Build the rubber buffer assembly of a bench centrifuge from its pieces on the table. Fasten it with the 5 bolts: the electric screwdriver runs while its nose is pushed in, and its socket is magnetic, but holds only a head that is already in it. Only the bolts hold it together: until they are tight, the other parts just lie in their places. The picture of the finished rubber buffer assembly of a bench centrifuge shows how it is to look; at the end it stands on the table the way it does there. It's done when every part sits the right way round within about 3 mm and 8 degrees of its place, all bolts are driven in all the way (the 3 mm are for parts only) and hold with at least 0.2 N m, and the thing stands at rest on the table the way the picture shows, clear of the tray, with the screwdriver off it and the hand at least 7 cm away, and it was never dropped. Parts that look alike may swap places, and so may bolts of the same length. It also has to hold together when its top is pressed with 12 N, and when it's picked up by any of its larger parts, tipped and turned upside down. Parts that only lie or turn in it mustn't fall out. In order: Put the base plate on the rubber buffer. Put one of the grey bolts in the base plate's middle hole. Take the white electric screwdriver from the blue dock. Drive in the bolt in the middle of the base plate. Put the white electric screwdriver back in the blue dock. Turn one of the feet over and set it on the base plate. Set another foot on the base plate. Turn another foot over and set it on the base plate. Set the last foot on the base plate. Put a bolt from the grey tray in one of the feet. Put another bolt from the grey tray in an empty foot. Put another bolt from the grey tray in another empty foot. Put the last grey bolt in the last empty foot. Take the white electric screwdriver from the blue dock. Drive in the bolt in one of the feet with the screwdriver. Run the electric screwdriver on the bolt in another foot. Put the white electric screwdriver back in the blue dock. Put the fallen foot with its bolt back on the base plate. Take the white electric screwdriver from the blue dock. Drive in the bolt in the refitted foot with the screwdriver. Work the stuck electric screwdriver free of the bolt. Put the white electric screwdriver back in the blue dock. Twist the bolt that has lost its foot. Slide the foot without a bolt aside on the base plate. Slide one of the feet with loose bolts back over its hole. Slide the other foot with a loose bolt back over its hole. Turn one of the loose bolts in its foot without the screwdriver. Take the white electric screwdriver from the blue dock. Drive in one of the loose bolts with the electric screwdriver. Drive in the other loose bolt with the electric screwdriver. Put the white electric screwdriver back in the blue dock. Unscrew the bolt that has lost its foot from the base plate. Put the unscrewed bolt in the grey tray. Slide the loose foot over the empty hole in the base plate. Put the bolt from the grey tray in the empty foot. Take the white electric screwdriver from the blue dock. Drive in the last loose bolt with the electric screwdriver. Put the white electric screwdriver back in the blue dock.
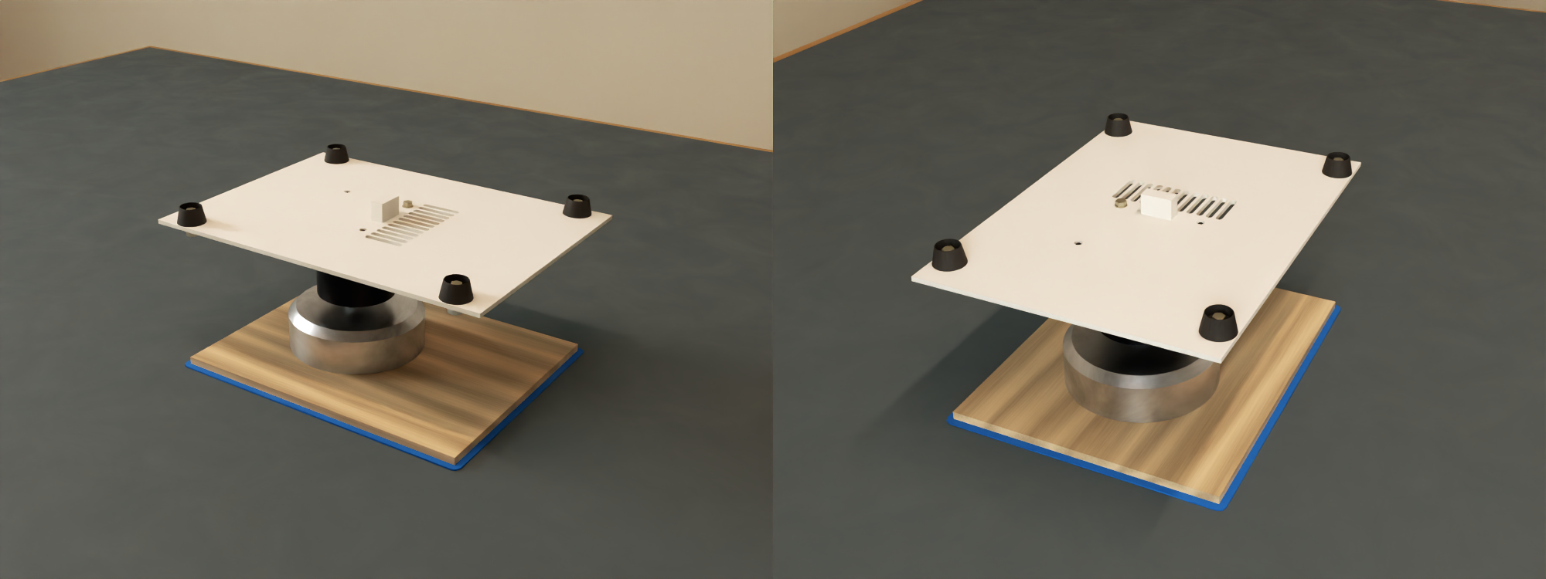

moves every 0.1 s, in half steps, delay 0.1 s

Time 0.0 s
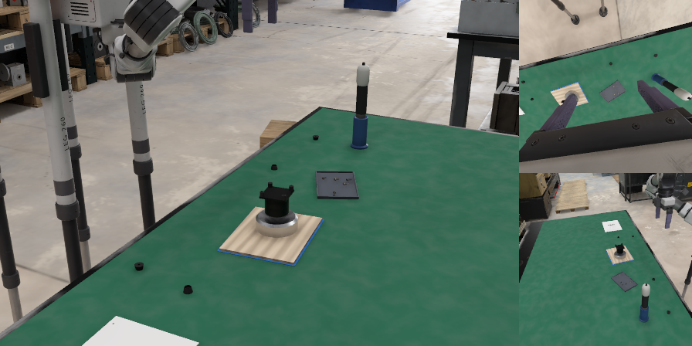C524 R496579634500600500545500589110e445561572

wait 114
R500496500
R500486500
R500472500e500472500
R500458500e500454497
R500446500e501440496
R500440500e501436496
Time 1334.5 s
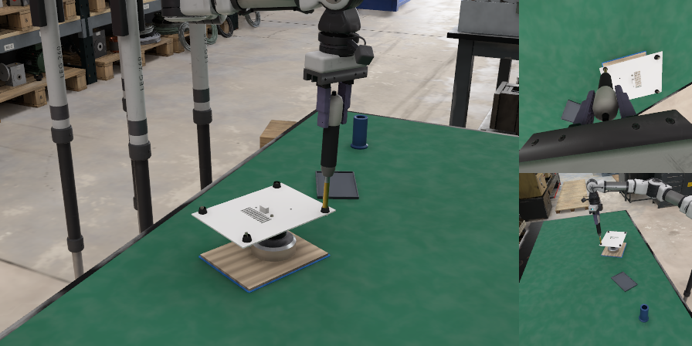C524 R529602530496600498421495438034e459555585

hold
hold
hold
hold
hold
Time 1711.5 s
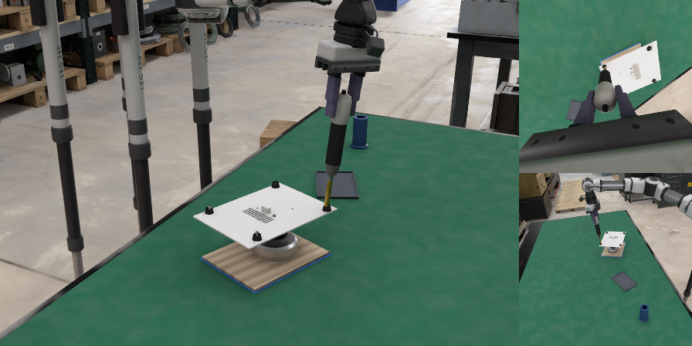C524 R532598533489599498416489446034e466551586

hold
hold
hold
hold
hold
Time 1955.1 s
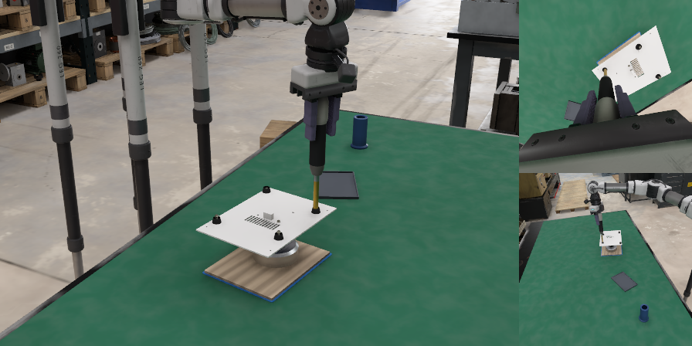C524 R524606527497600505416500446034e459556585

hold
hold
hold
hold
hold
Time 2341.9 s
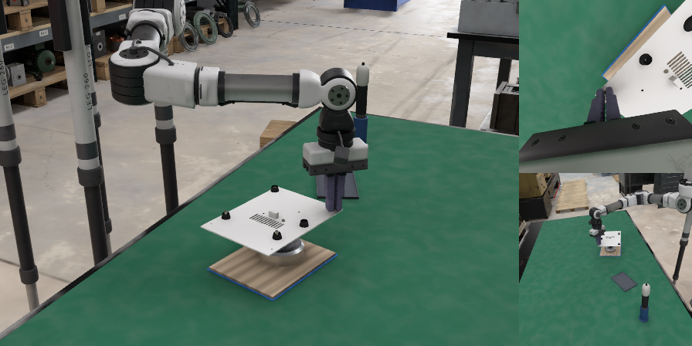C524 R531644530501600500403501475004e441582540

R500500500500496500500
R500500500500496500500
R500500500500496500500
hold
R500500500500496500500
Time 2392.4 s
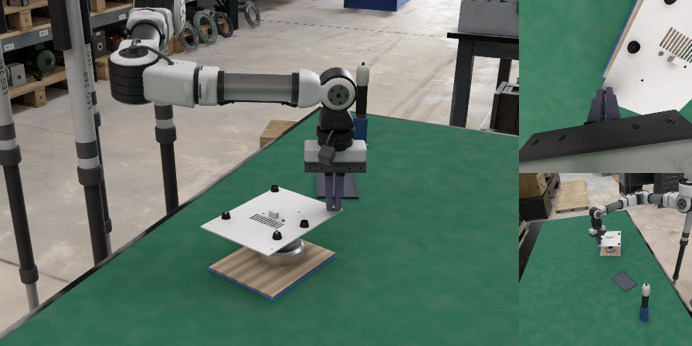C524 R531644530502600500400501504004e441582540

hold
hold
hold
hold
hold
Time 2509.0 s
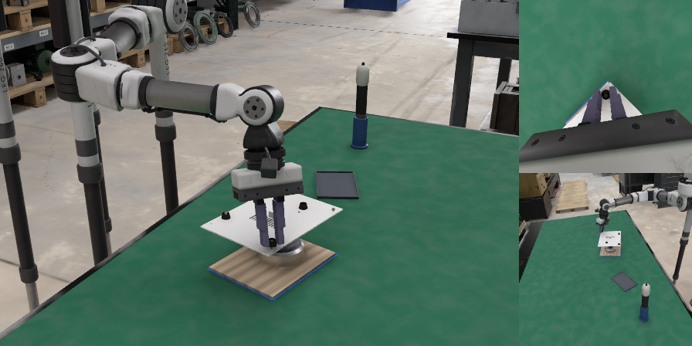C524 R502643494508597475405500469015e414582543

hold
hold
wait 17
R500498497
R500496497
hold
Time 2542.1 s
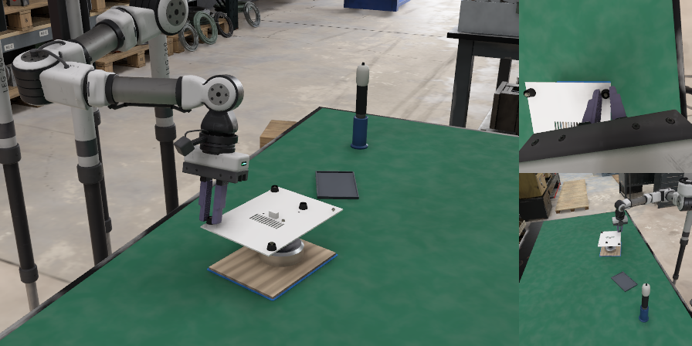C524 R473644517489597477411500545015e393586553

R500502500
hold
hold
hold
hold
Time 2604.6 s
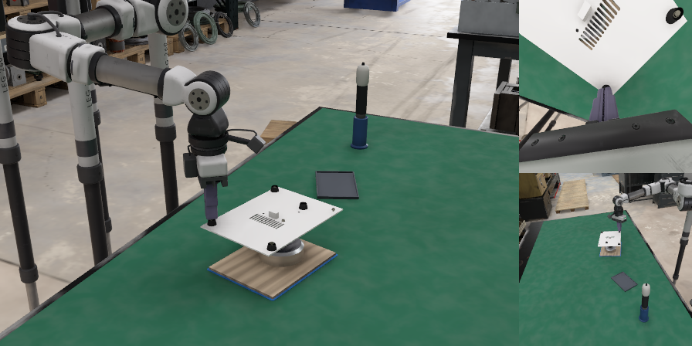C524 R474642518499600501522501402012e392569552

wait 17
R500502500
hold
R500502500
hold
hold
hold
R500500500500500500497
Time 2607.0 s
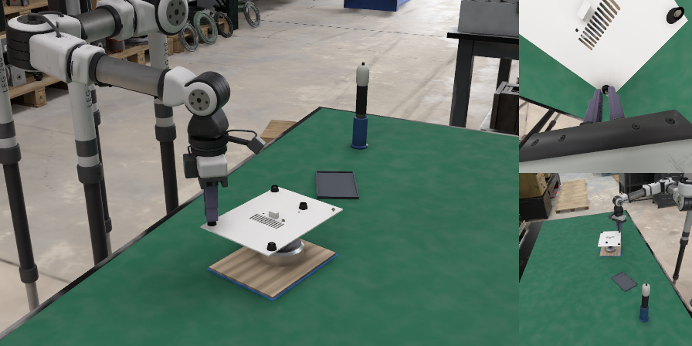C524 R474642518499600501522501402012e392569552

hold
hold
hold
R500500500500500500497
hold
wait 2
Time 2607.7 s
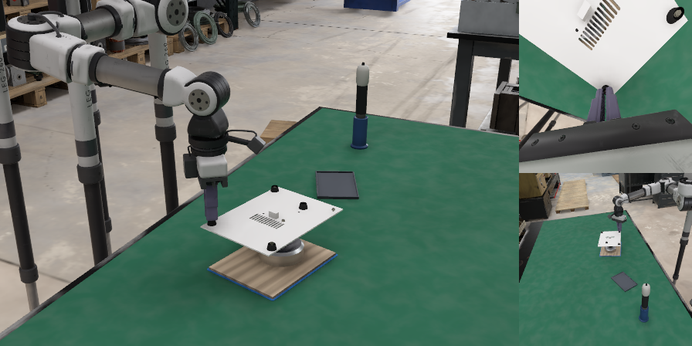C524 R474642518499600501522501402005e392569552

R500500500500500500497
hold
hold
R500500500500500500507
hold
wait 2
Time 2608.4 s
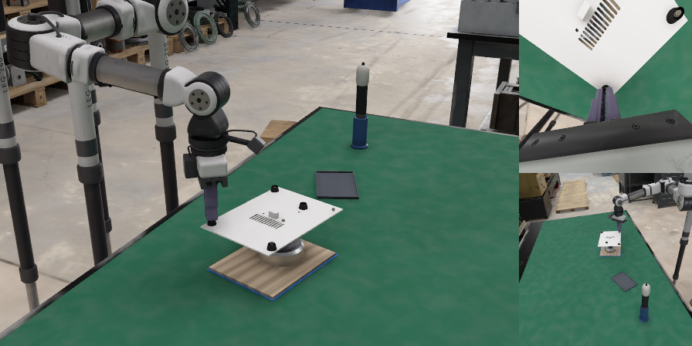C524 R474642518499600501522501402004e392569552

hold
hold
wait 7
R500500500500518500500
R500500500500550500500
R500500500500576500500
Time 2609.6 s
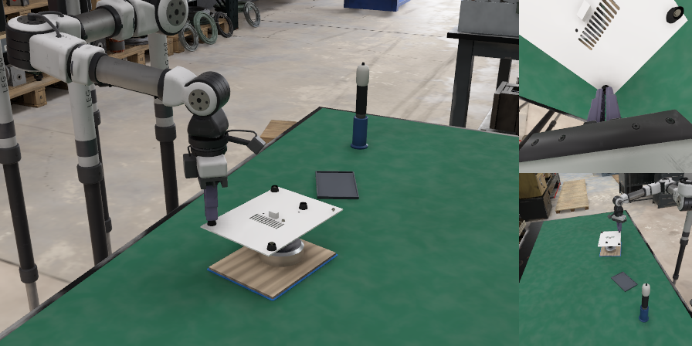C524 R474642518499600501514501401004e392569552

R500500500500584500500
R500500500500586500500
R500500500500586500500
R500500500500586500500
R500500500500586500500
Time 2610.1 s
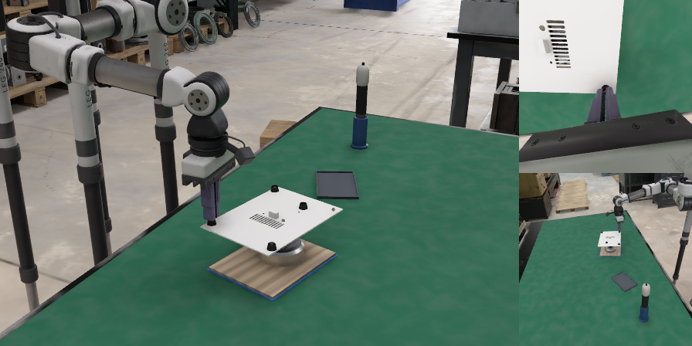C524 R474642518500600502445501417004e392570552

R500500500500586500500
R500500500500586500500
R500500500500586500500
R500500500500588500500
R500500500500588500500
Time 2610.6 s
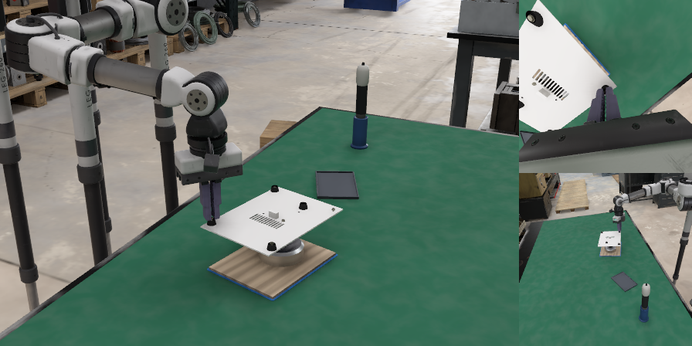C524 R474642518501600501403501476004e391570552

R500500500500586500500
R500500500500586500500
R500500500502586501500
R500500500502586501500
R500500500500586500500
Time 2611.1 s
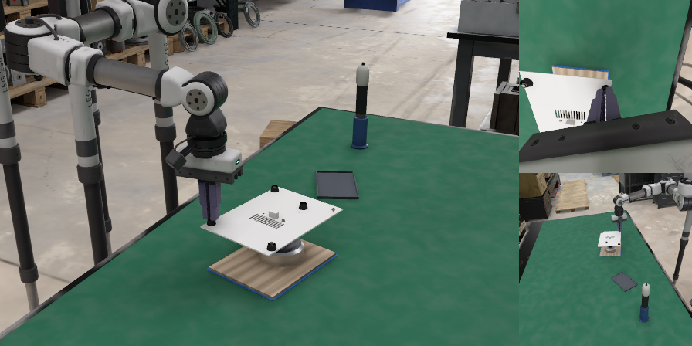C524 R474642518501600500413501549005e391571552

R500500500500586500500
R500500500500586500500
R500502500500586500500
R500502500500568500500
R500500500500538500500
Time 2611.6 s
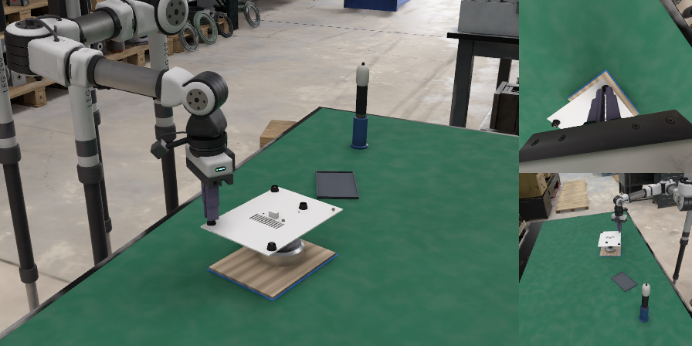C524 R474642518501600499469501595005e391572553

R500500500
hold
hold
R500500500500500500514
R500500500500500500507
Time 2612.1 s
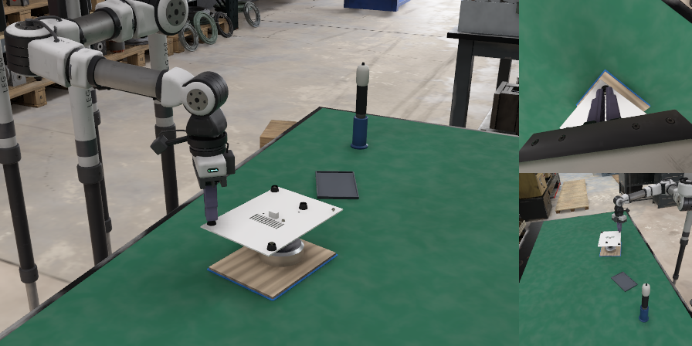C524 R474642518501600499478501598005e391572553

hold
hold
R500500500500500500497
hold
hold
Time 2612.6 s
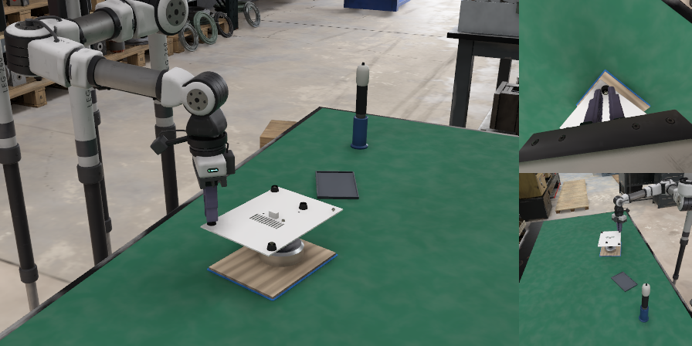C524 R474642518501600499478501598012e391572553

hold
hold
R500500500500500500496
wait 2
R500500500500500500506
hold
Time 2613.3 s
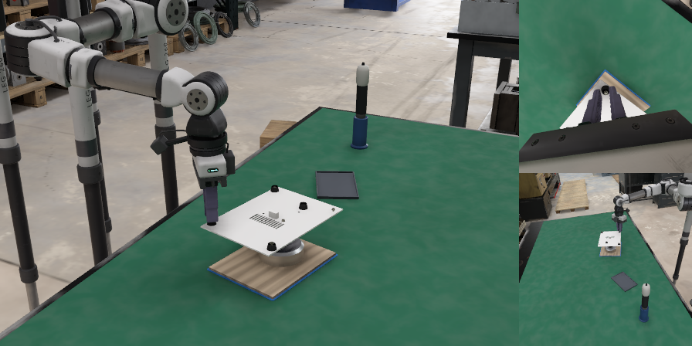C524 R474642518501600499478501598012e391572553

hold
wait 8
R500498500500484500500
R500496500500460500500
R500498500500440500500
R500500500500432500500
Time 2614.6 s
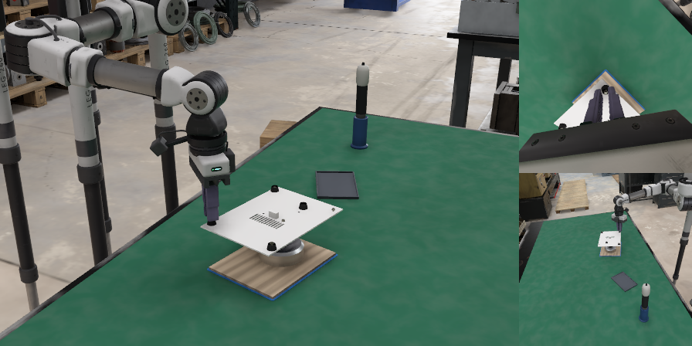C524 R474642518501600499456501590012e391571553

R500500500500432500500
R500500500500434500500
R500500500500434500500
R502500501500432500500
R502500501500432500500
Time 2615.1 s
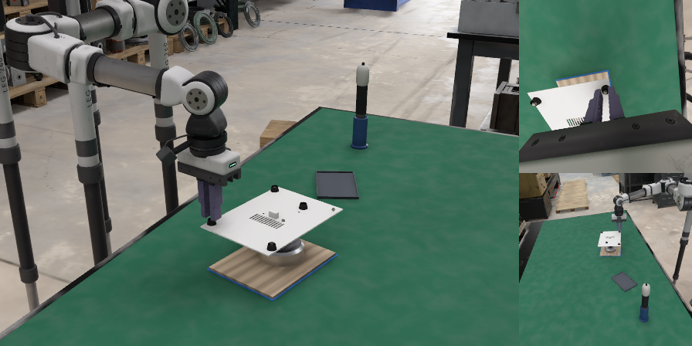C524 R474642518501600500414501551012e391569552

R500500500500434500500
R498500499500434500500
R498500499500434500500
R500500500500432500500
R500500500500432500500
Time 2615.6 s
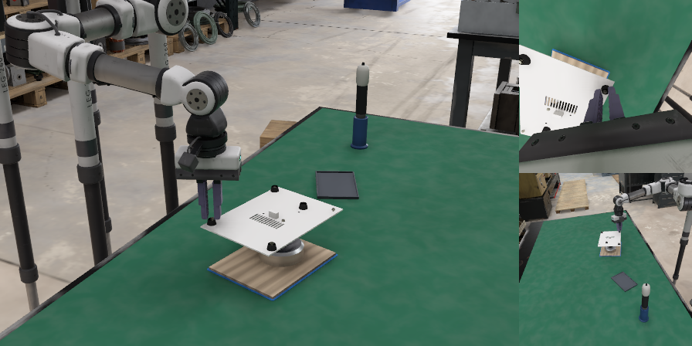C524 R474642518501600501400501495012e392568552

R500500500500432500500
R500500500500434500500
R500500500500434500500
R500500500500434500500
R500500500501432498500
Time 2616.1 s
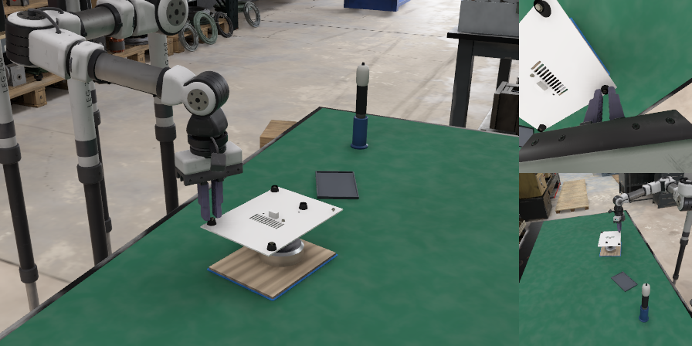C524 R474642518500600501416501446012e392567552

R500500500501432498500
R499500502500434500500
R500500500500434500500
R500500500500434500500
R500500500500432500500
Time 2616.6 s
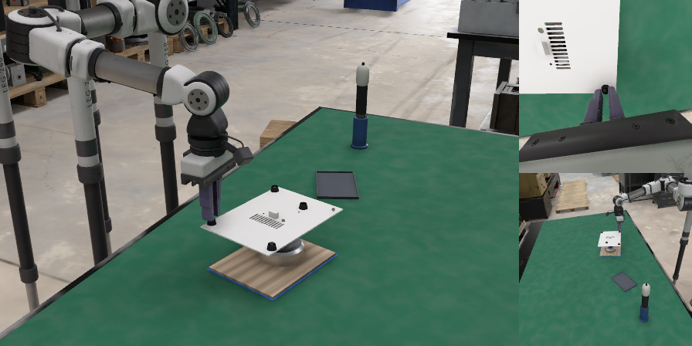C524 R474642518500600502465502406012e393566552

R500500500500432500500
R500500500500432500500
R500500500500434500500
R500500500500450500500
R500500500500474500500
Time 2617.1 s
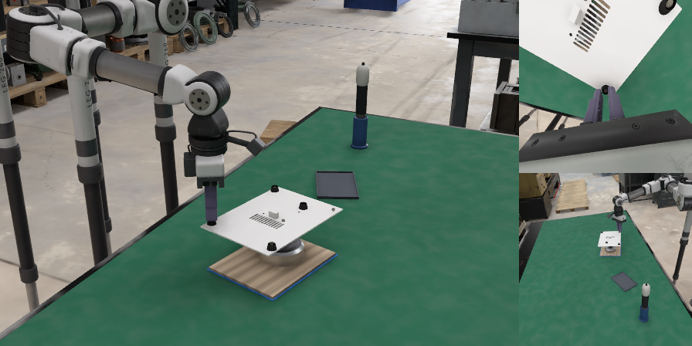C524 R474642518499600502519502402012e393565551

hold
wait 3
R498500499
hold
hold
hold
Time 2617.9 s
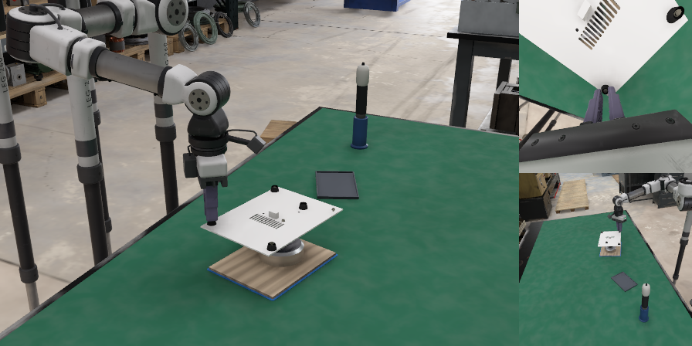C524 R474642518499600501522502402012e393565551

hold
R500500500500500500497
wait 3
R500500500500500500497
hold
hold
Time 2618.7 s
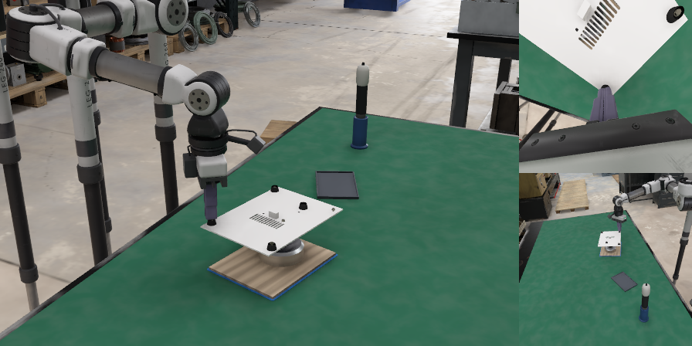C524 R474642518499600501522502402000e393565551

hold
hold
hold
hold
hold
hold
hold
hold
hold
hold
hold
hold
hold
hold
hold
hold
R500500500500500500512
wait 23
R502500501
hold
R499502502
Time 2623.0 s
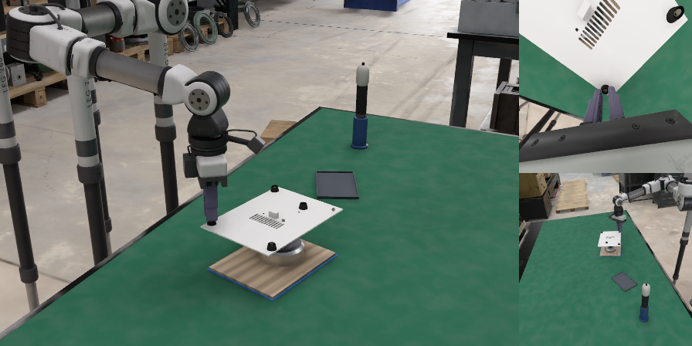C524 R474642518499600502522502402012e393565551

hold
hold
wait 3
R500500500500500500497
hold
hold
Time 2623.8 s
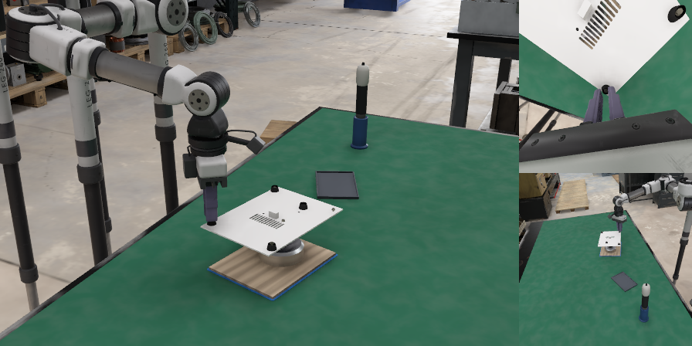C524 R474642518499600502522502402008e393565551

R500500500500500500497
hold
hold
hold
hold
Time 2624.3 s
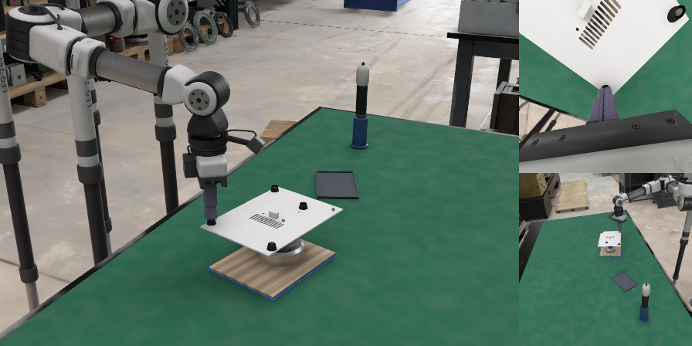C524 R474642518499600501522502402000e393565551

hold
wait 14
Re512450497
hold
hold
hold
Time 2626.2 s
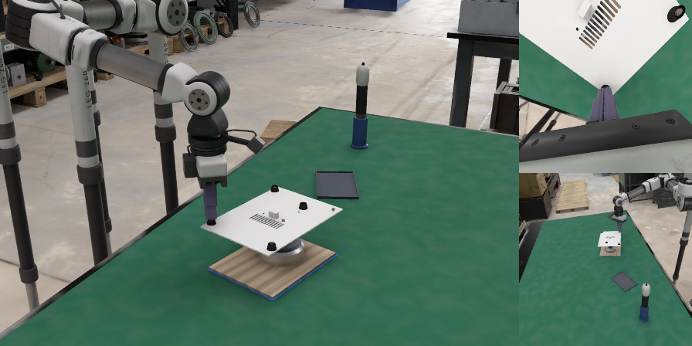C524 R474642518499600501522502402000e394559551

hold
hold
hold
hold
hold
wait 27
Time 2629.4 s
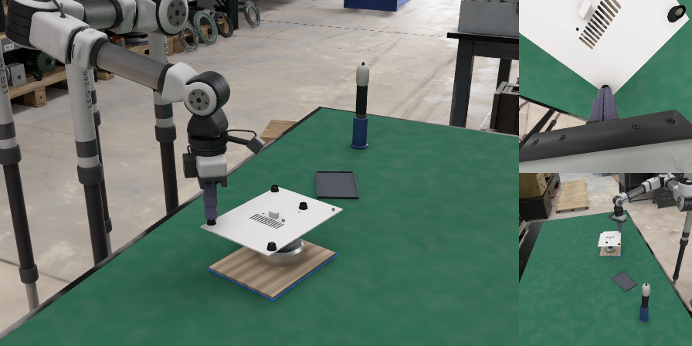C524 R474642518499600501522502402000e394559551

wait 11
R500500500
R500498500500500500520
hold
R500498500
hold
hold
